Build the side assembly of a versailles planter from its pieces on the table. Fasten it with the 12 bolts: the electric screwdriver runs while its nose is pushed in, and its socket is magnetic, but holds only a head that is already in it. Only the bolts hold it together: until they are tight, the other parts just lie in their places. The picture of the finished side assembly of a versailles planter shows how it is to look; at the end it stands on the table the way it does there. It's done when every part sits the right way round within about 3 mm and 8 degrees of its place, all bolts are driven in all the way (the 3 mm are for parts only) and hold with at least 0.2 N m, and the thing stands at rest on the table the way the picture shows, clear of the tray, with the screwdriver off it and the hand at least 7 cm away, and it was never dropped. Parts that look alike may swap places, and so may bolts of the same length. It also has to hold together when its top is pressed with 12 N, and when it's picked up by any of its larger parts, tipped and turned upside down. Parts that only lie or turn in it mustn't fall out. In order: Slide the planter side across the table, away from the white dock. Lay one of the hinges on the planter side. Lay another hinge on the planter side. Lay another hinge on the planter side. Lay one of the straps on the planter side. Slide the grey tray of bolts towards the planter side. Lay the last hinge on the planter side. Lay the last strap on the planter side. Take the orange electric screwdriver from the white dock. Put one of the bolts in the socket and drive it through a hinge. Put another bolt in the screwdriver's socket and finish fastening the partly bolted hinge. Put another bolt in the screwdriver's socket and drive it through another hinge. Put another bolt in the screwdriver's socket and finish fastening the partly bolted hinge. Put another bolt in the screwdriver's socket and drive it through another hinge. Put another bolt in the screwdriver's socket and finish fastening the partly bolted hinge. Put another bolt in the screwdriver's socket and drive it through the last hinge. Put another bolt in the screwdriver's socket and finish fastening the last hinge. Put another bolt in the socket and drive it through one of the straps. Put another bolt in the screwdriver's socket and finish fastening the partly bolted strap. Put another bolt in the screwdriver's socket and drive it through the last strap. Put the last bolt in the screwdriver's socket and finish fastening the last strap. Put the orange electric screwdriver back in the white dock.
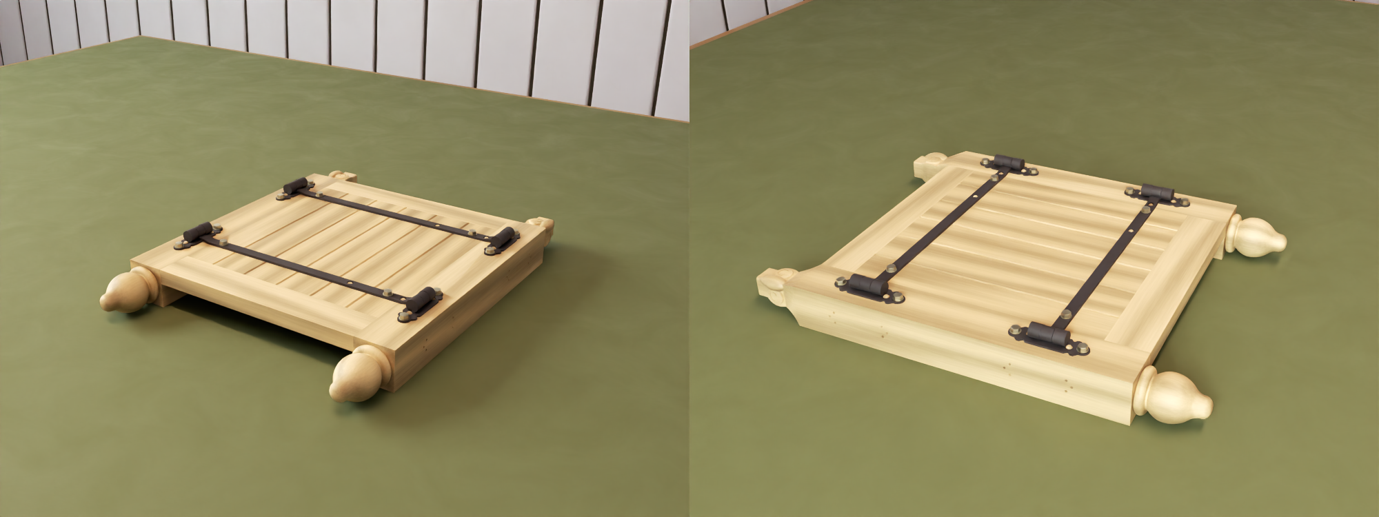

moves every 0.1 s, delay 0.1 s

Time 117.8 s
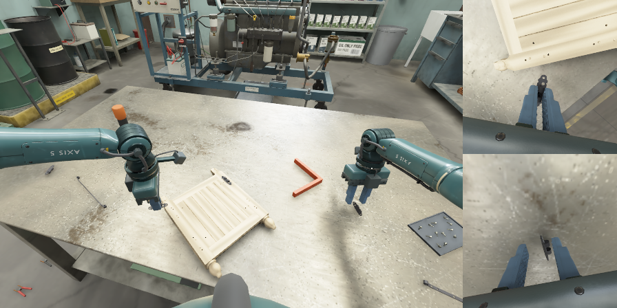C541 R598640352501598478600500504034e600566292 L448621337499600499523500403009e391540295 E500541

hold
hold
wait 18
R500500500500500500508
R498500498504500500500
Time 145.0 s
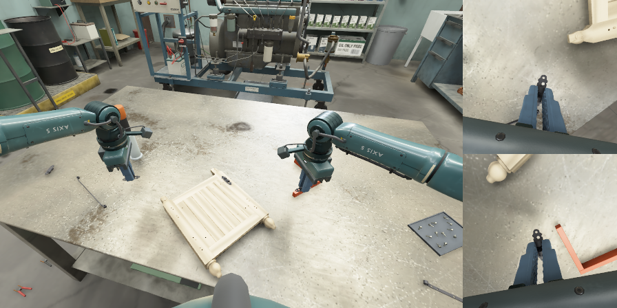C541 R551623355501600501468499595009e599561295 L420621363499600499523500403009e393544297 E500541

R471500503500451500500
R471500503500451500500
R471499503500451500500
R471499503500451500500
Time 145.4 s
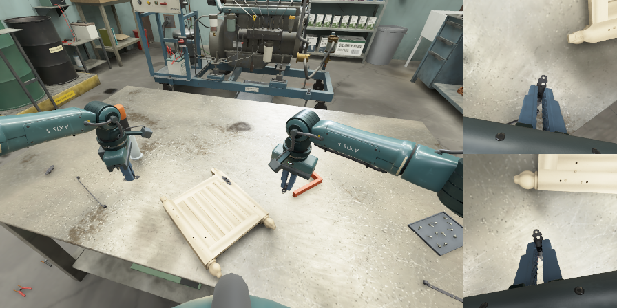C541 R538623356500600501413499549009e591560300 L420621363499600499523500403009e393544297 E500541

R470500503500451500500
R470499504500451500500
R472500504500452500500
R473503503500456500500
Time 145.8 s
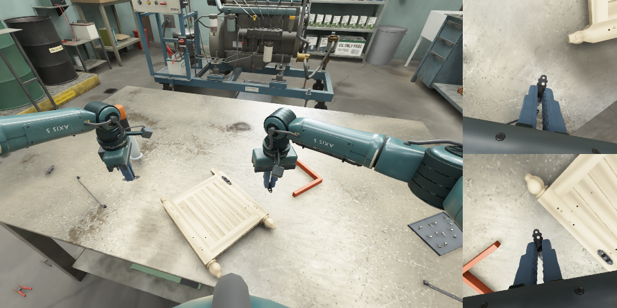C541 R524623357499600501402499479009e581559305 L420621363499600499523500403009e393544297 E500541

R474507503500465500500
R476513503500477500500
R480516503501487501500
R485515502
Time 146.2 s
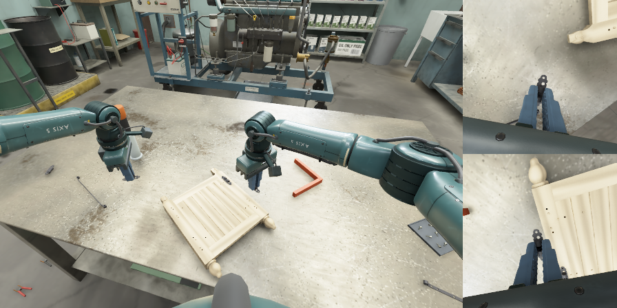C541 R514627357499600500421499439009e571559308 L420621363499600499523500403009e393544297 E500541

R491510501500499500500
hold
R499501500500500500500
hold
